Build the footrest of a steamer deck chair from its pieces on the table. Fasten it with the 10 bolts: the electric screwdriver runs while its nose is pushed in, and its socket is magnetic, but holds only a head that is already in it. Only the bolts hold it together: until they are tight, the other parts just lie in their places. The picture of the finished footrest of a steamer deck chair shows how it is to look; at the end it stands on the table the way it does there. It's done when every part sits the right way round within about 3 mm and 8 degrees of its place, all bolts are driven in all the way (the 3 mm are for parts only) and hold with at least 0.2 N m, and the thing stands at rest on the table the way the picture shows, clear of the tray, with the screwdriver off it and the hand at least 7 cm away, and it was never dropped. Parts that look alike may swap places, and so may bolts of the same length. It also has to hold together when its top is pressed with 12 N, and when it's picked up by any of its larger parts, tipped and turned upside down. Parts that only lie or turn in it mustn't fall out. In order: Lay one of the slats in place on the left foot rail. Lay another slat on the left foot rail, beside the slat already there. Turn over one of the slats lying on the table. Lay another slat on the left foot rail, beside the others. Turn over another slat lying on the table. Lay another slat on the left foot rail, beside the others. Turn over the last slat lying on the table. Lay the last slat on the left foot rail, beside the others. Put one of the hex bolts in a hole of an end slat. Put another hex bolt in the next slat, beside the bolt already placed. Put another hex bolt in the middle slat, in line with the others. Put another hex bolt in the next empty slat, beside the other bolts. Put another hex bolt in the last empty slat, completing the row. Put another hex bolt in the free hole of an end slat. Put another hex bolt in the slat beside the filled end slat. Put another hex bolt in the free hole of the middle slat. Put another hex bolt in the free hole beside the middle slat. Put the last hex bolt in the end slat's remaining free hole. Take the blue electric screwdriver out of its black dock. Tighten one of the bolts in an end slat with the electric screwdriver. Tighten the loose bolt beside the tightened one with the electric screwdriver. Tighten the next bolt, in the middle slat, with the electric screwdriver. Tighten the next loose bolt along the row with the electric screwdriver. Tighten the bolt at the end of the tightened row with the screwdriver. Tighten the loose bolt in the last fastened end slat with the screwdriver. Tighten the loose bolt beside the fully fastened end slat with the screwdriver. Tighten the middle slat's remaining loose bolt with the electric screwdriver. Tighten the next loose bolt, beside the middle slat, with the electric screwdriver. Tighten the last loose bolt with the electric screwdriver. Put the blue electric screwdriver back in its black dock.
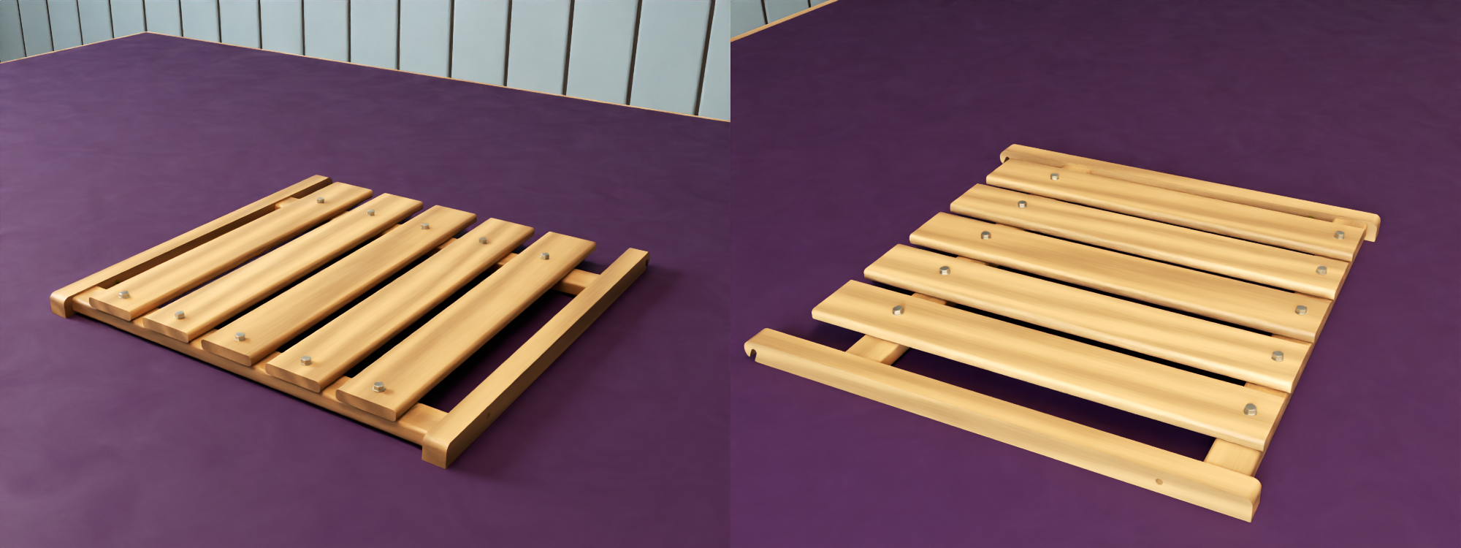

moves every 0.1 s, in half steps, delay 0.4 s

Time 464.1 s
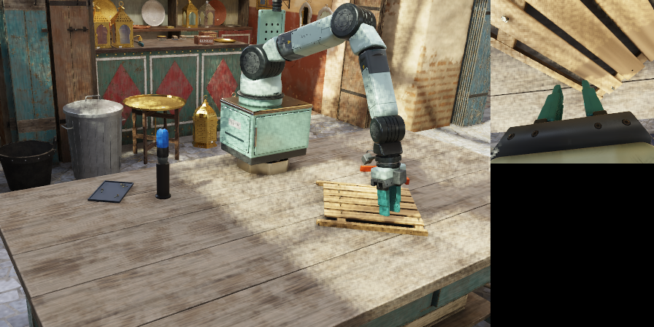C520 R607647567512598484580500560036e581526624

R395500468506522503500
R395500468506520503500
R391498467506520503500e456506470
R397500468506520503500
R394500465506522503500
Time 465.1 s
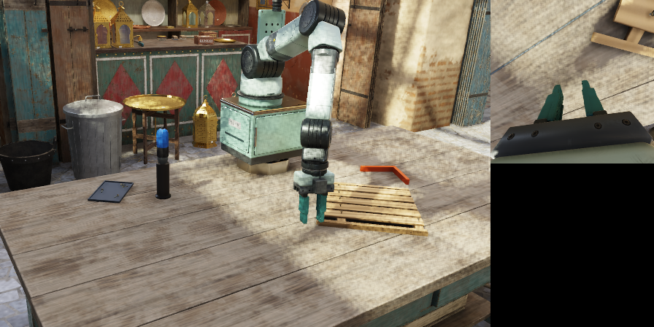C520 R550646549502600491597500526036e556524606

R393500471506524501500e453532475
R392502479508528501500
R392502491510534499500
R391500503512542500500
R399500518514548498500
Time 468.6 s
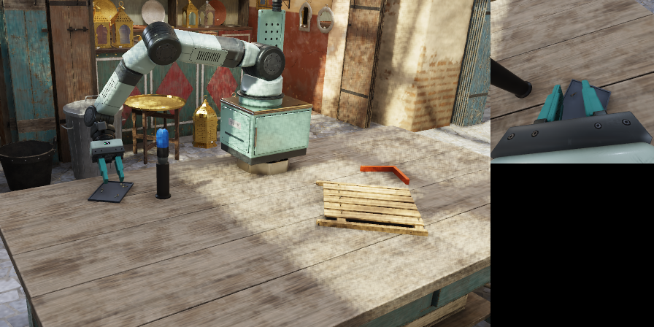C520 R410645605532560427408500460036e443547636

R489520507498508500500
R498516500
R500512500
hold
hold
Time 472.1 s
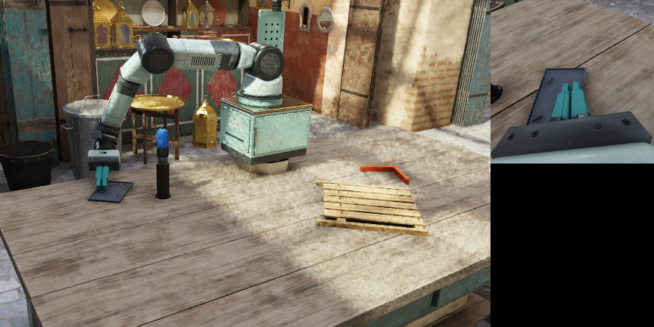C520 R400655609511553416401500487006e437556646

hold
hold
hold
hold
hold
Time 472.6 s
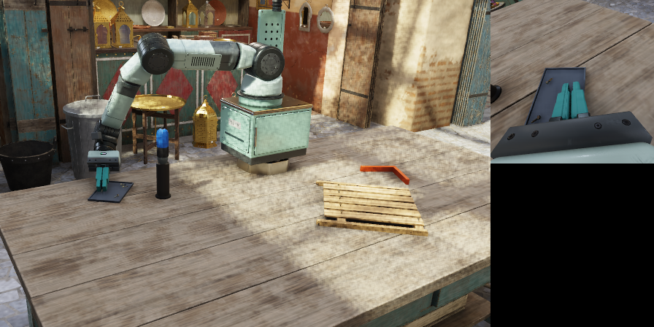C520 R400655609511553416401500487006e437556646

hold
R500500500500500500495
hold
hold
hold
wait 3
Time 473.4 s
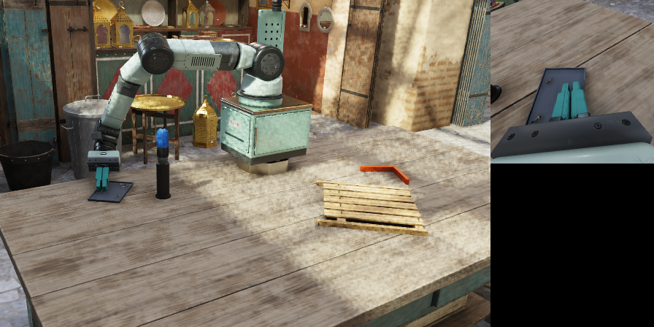C520 R400655609511553416401500487006e437556646

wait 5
R502496500
R502484502
R506480503500498500500
R511492506500494500500
R513508506500494500500
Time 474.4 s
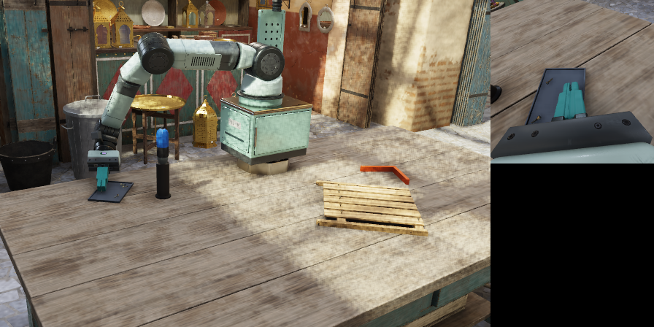C520 R400655609511553416401500487002e437556646

R507514505500496500500
R502512502
R500508500
R500504500500500500514
R500502500500500500511
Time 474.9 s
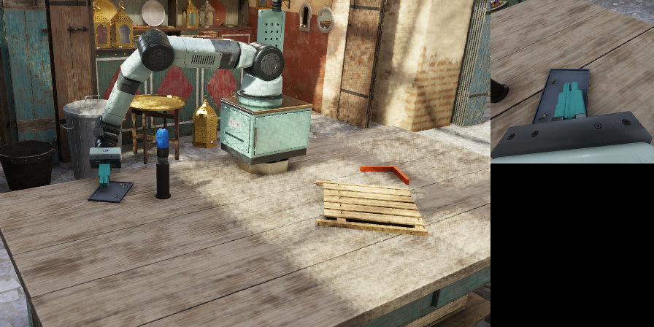C520 R402653610513553417401500484002e437554646

hold
hold
hold
hold
hold
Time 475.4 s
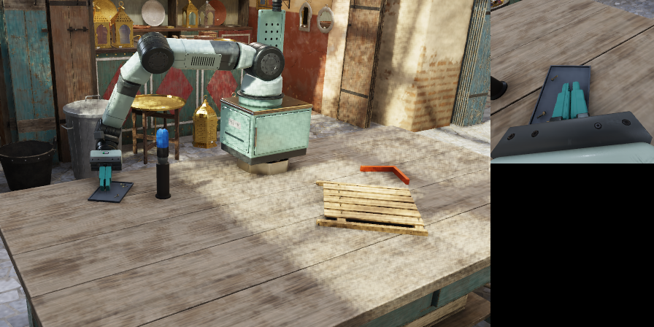C520 R402655611514553417401500483013e437556646

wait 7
R500492500
R498476500
R497468504498500500500
R496474514496500499500
R495488520494500499523
R496498518
R499504508
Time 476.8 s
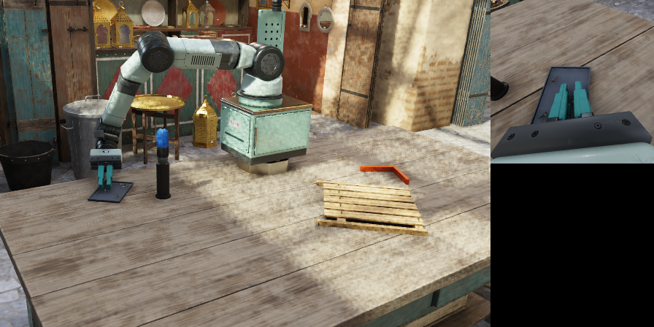C520 R402653610514553417401500483013e437554646

R497506504498500500500
R500506502
hold
hold
R500500500
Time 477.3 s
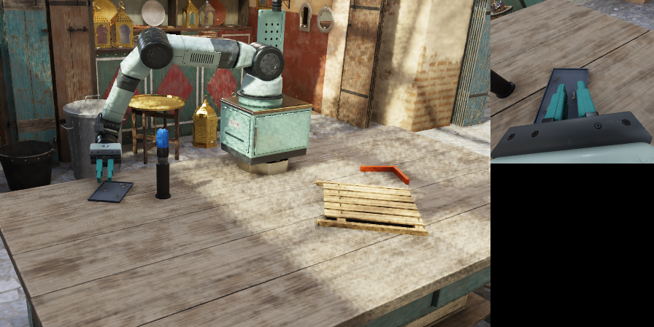C520 R401650614514551415401500483028e436553649

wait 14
R500500500500500500475
R500502500
R500506500
R500508500500502500500
R502510498
R502510498
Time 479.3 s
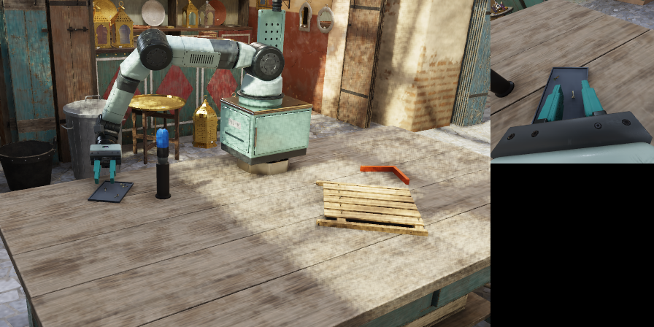C520 R401651614514550415401500483028e436554649

R501510496
R501508496
R503508496
R503506496
R501506496
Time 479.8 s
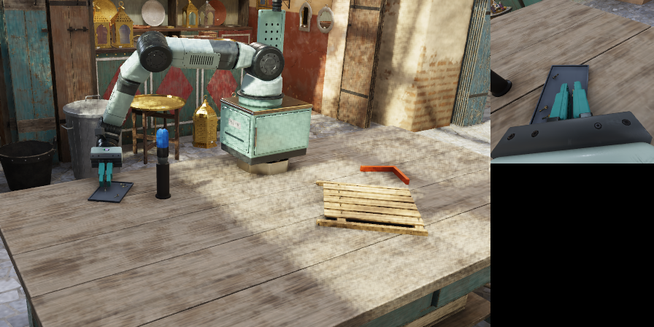C520 R401653614514550414401500484011e435555649

R500506498
R500506500
R500504500
R500500500
hold
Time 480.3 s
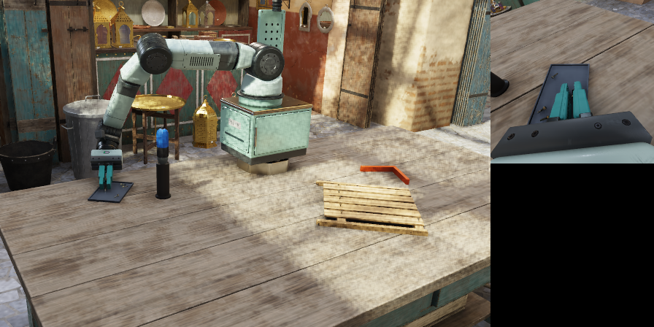C520 R402655613514550414401500484011e435557649

hold
hold
hold
hold
hold
R500500500500500500489
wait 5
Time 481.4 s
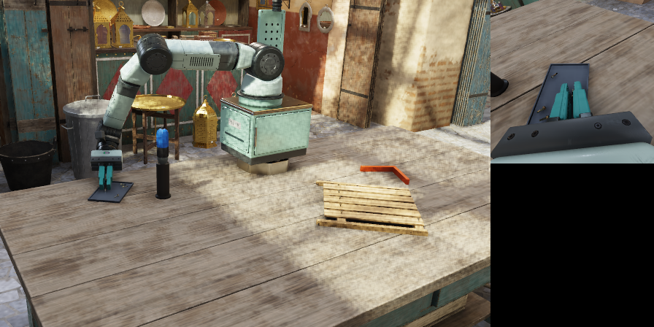C520 R402655613514550414401500484011e435557649

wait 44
R500492500
R500476500
R500456500
R500438500
R500418500
R500402500
R500394498
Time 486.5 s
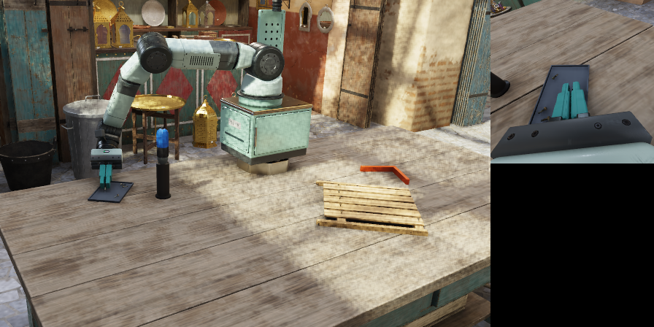C520 R402653613514550414401500484006e436555649

R500390498e533414494
R500388500
R500386502
R508392499502496500500
R525398495504488501500
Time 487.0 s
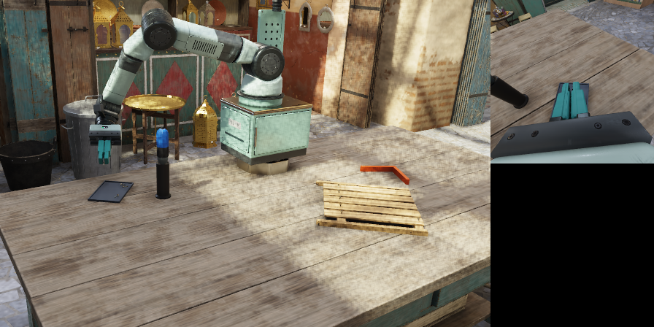C520 R402631613513550414401500485006e440536648

R552418491506476501500
R585454485510460501500
R605482482514450504500
R612498481515446506500
R616504481515444508500
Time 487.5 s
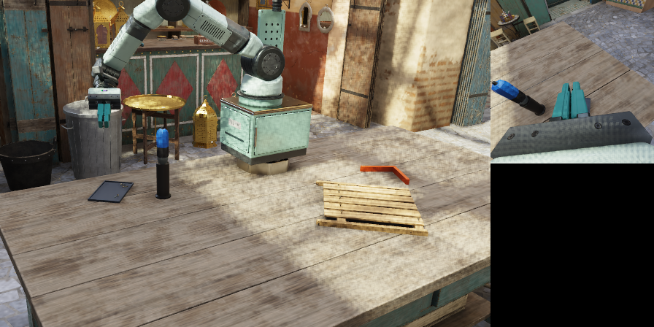C520 R404602613516551416402499481006e451515649

R613504483513444510500
R609504485511446510500
R611504485511444512500
R613502483511444512500
R607502484508446513500
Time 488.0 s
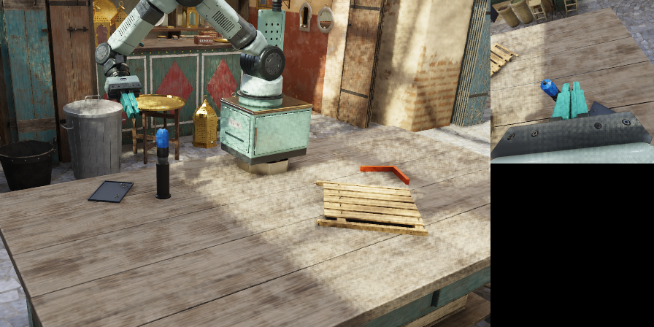C520 R430596608545562436418500443006e463505642

R605504486506446513500
R605504486506446515500
R607504484504446517500
R601502484502448516500
R601502484502446514500
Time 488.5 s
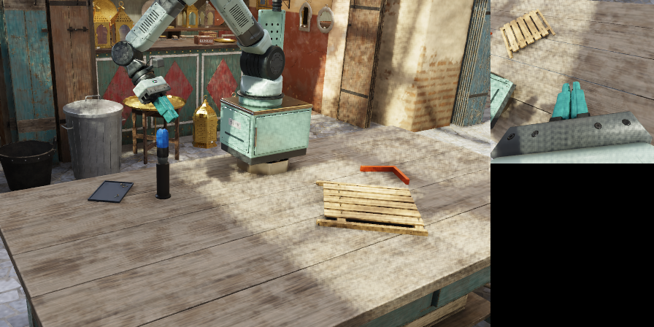C520 R459597604562572469455500411006e479497634

R601502484500446514500
R601502484498446516500
R601502484496446516500
R601502484494446515500
R599502485494448513500
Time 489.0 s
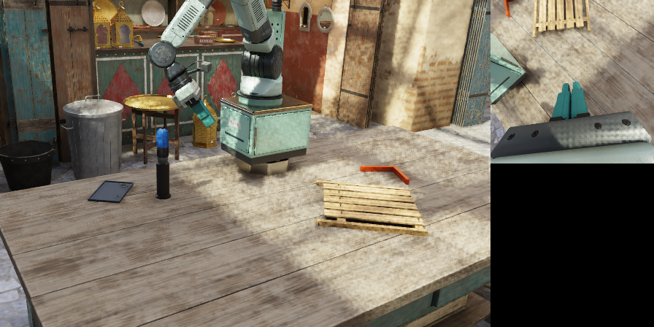C520 R486598600558581501503500400006e498491631

R601502488492448513500
R596502489490448513500
R600500489488446511500
R598500489488448511500
R600500491487446508500
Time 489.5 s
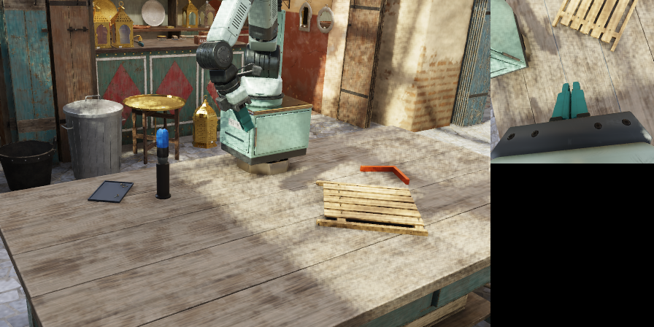C520 R513599596540589523550500413006e515487632

R602500492487446508500
R600500491485448506500
R602502492485448504500
R602502492485448504500
R604500492486448502500
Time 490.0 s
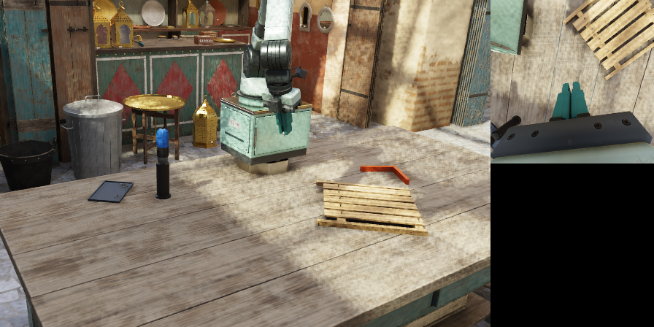C520 R539599593517594528585500447006e530486634

R606500490484446500500
R602500490484446498500
R604500492484446498500
R606500490482446496500
R606502490485448494500
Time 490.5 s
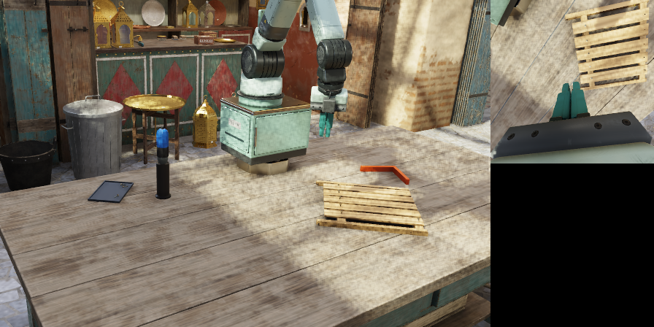C520 R566599591501598519600500493006e543487636

R608502491485448492500
R610500493487446492500
R608498491487446490500
R612500491487446488500
R610502491488446486500
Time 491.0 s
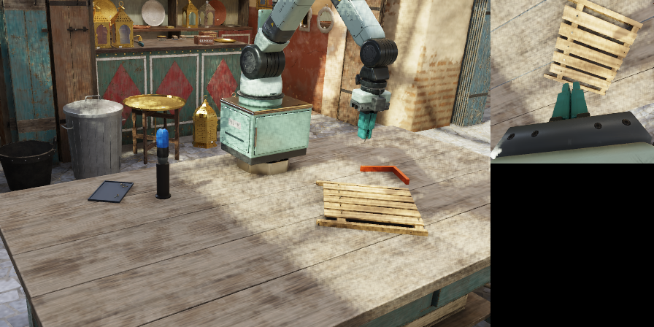C520 R593599588498600505591500541006e555491637

R600520493489452488500
R587548496493458489500
R557578496497472492500
R529600496
R506608497498498498500
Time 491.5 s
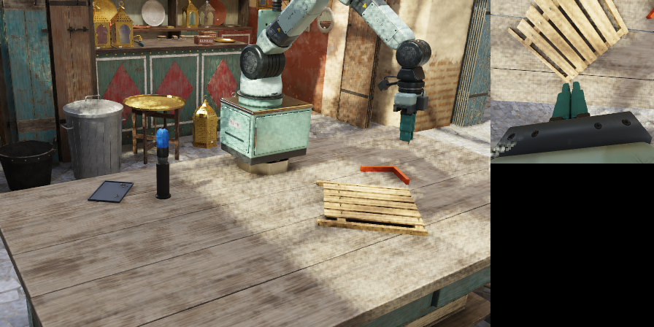C520 R622599586507600494562500579006e564498634

R498610500
R496604499
R498596500500500500500
R500582500
R500562500
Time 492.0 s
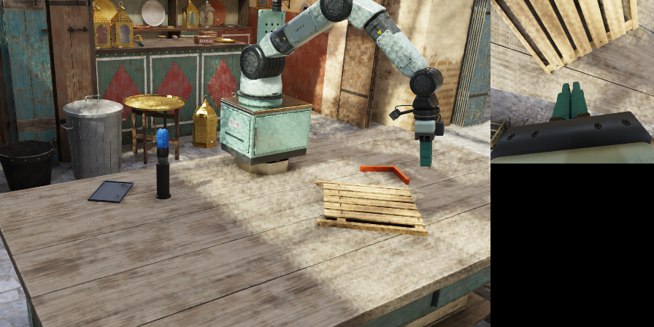C520 R636620585514599493543500590006e574513626

R500542500
R500528500
R500516500
R500510500
R500506500
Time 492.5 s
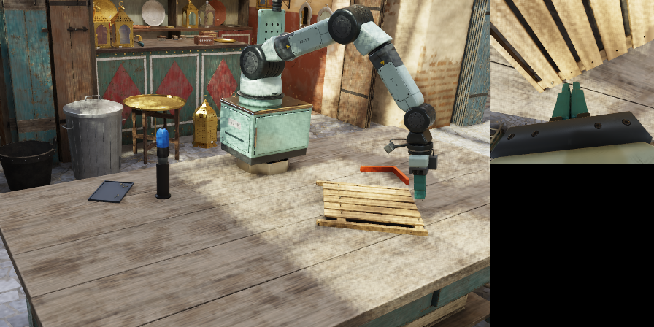C520 R635643585514599493543500590006e580527621

hold
hold
hold
hold
hold
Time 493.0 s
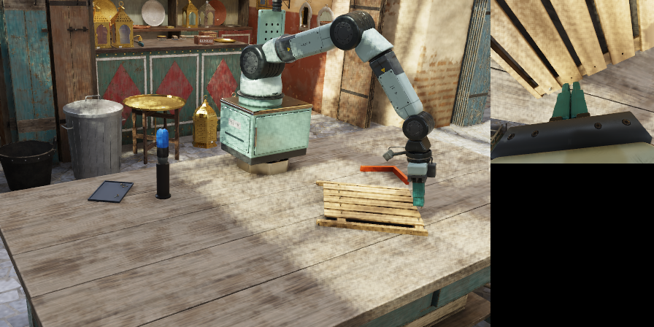C520 R635647585514599493543500590006e581530620

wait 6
R496502501
R494504503
R494506503
R494506503
R494508503
R493506505
R491506505
R494506503
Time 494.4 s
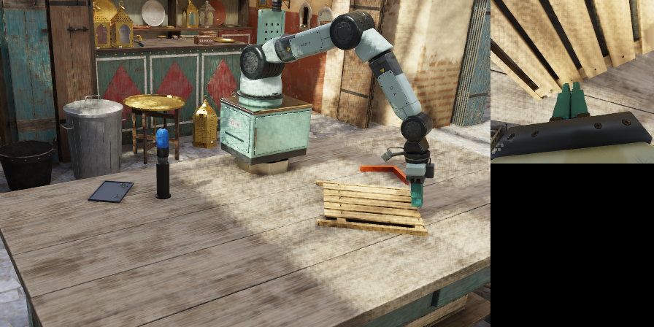C520 R634648585514599493543500590006e581530620

R496508501
R498510502
R500508502
R500506500
R500504500
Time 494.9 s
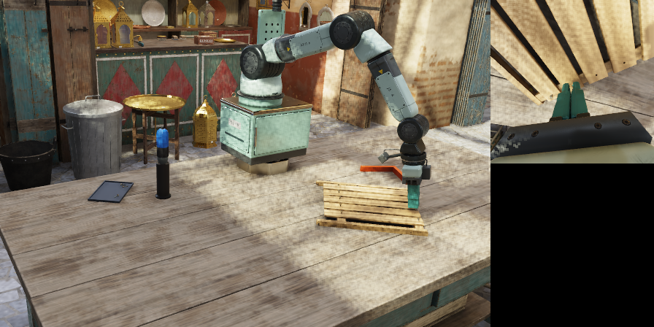C520 R633650586514599493543500590006e580530620

R500504500
R500504500
hold
R500502500499500496500
R500502500497500494500
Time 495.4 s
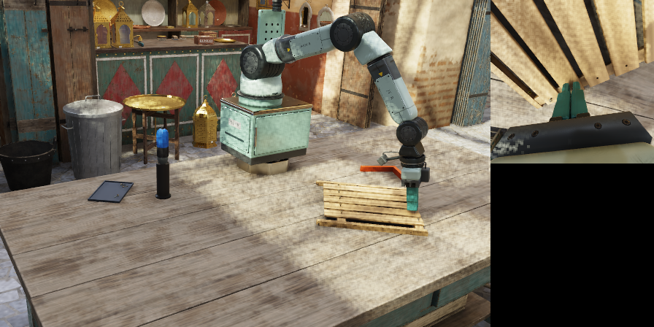C520 R632652586514599493543500590006e581531620

R500504500495500491500
R500504500495500489500
R500502500495500489500
R500502500497500494500
hold
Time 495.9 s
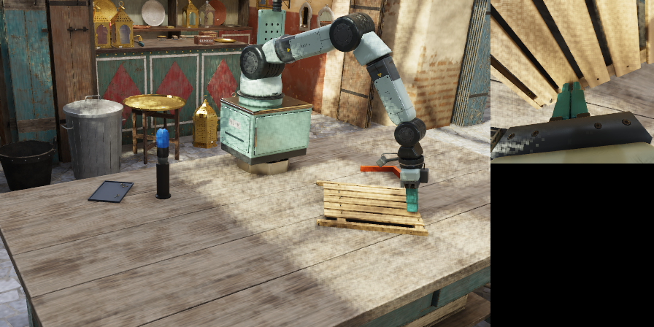C520 R632652586517598492543500590006e580531620

hold
hold
hold
hold
R500500500500500498518
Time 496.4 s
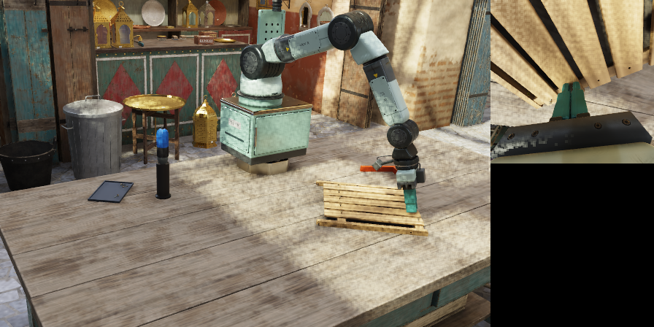C520 R632653586523597489543500590006e579530619

hold
hold
hold
hold
hold
